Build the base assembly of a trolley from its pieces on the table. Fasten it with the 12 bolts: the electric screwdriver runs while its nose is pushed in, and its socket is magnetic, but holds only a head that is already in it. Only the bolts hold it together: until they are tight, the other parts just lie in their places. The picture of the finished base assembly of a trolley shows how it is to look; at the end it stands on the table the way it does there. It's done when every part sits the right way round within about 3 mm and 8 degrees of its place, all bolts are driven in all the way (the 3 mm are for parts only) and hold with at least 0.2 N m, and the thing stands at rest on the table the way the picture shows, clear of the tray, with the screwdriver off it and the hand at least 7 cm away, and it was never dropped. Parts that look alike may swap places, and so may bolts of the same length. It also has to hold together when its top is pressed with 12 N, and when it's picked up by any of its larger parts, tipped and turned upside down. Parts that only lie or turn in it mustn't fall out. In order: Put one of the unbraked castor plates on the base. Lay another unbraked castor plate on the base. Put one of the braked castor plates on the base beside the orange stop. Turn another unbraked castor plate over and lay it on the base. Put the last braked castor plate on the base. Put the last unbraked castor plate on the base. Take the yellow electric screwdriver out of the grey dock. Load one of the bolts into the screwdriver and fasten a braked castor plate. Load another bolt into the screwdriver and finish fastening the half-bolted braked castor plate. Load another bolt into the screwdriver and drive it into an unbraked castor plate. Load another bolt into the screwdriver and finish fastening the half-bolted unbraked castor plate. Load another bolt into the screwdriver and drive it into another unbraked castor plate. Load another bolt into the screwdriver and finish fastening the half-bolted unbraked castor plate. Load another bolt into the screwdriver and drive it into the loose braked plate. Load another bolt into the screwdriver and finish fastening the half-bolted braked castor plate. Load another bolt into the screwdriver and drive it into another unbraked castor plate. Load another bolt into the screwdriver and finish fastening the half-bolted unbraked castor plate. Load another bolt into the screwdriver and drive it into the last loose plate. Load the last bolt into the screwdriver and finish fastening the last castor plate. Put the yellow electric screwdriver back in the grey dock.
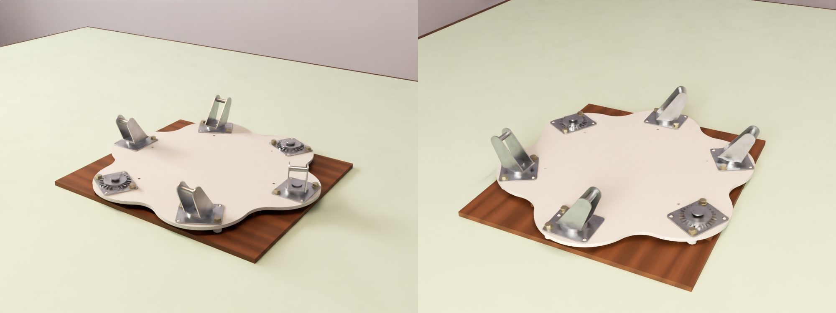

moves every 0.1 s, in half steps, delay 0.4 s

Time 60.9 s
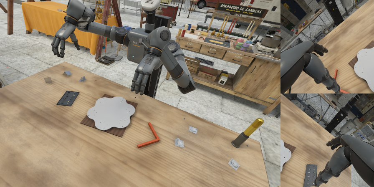C539 R414581429500600500453500412096t517487622i529606624m506607625r482607621e402572531 L512591381499600500547501588096t517513622i529394623m506393625r482393621e583610414

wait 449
R491502508500498500500
R480506519500494500500
R465512533500490500500
R451516546500488500500
R441520555500486500500
R433522561500484500500
R431522563500482500500
R428524564500482500500
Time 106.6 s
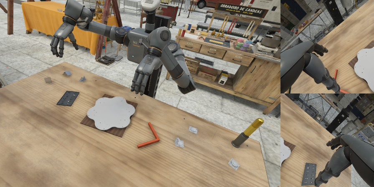C539 R410583433500600500457499410096t517487622i529606623m506607625r482607621e402571538 L512591380499600500547501588096t517513622i529394623m506393625r482393621e583610414

R430524564500482500500
R428524564500482500500
R428524564500484500500
R428524566500484500500
R428524566502482501500
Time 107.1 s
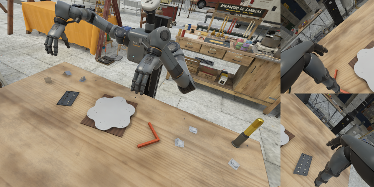C539 R392589450500600500472499404096t517487622i529606623m506607625r482607621e410562560 L512591381499600500547501588096t517513622i529394623m506393625r482393621e583610414

R430524564502482501500
R430524564502482501500
R428524564500482500500
R431524563500482500500
R431524563502482501500
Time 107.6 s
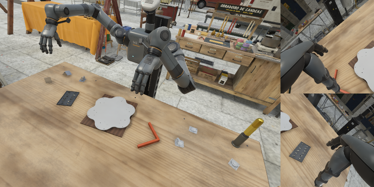C539 R370597469500600499490499401096t517487622i529606623m506607625r482607621e418554568 L512591381499600500547501588096t517513622i529394623m506393625r482393621e583610414

R429524562502482501500
R431524563502482501500
R436522558501484502500
R446520546500486500500
R460514534502490501500
